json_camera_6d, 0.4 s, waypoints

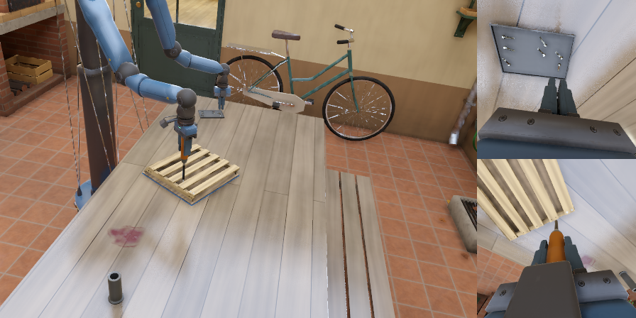R -215 -36 1550, -11 83 54, 59 49 -64, 30. L -105 -311 2328, -9 90 42, 98 0 20, 7. Base. Camera 1065, 12 -84 -54
{"right": {"position": [-0.215, -0.036, 1.550], "rotation": [0.797, -0.253, 0.549, 0.594, 0.493, -0.635], "gripper": 0.030}, "left": {"position": [-0.105, -0.311, 2.328], "rotation": [-0.183, -0.430, 0.884, 0.979, 0.001, 0.203], "gripper": 0.007}, "base": [0.000, 0.000, 0.000]}

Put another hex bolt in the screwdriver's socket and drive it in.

{"right": {"position": [-0.213, -0.039, 1.551], "rotation": [0.796, -0.248, 0.552, 0.595, 0.492, -0.636], "gripper": 0.001}, "left": {"position": [-0.103, -0.310, 2.331], "rotation": [-0.184, -0.426, 0.886, 0.979, 0.002, 0.204], "gripper": 0.009}, "base": [0.000, 0.001, 0.001]}
